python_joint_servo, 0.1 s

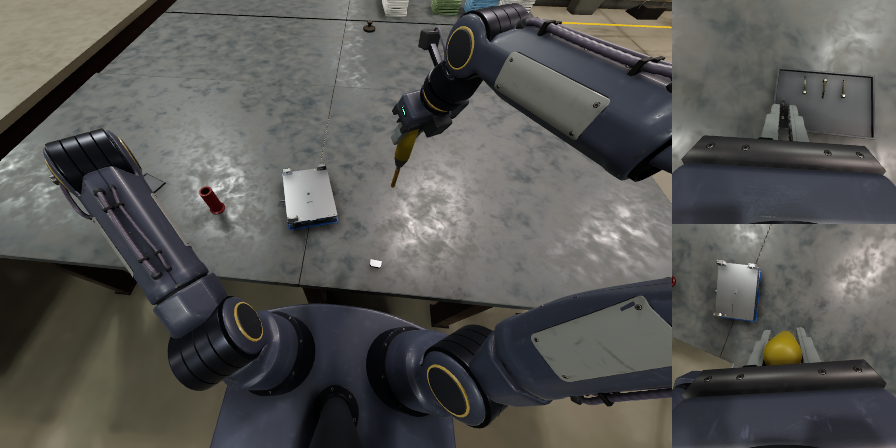R joints -30 12 -4 91 -17 62 -1, 478 -91 340, 35 20 -92, 48 -88 0, 34. L joints 34 50 -28 69 -34 18 52, 440 742 22, 14 60 -79, 94 -34 -9, 12. Torso joints 454. Base. Camera 40 9 691, 51 5 -86, 11 -99 0
right.servo_j([-0.516, 0.209, -0.074, 1.590, -0.294, 1.080, -0.014])
right.gripper.move(0.034)
left.servo_j([0.587, 0.864, -0.496, 1.206, -0.588, 0.313, 0.899])
left.gripper.move(0.012)
torso.move(0.454)
base.move(0.000, 0.000, 0.000)

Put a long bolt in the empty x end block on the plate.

right.servo_j([-0.517, 0.208, -0.074, 1.588, -0.294, 1.083, -0.014])
right.gripper.move(0.000)
left.servo_j([0.587, 0.871, -0.499, 1.205, -0.587, 0.309, 0.903])
